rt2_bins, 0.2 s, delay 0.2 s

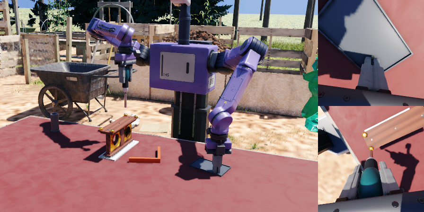R 416 -136 306, 0 0 -100, 98 -18 0, 35. L 521 357 15, 3 2 -100, -50 87 0, 3. Base. Camera 1642 649 593, -86 -43 -27, -45 89 2

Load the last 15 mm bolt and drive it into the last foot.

0 128 128 128 128 128 128 188 128 128 128 128 129 128 254 128 128 128
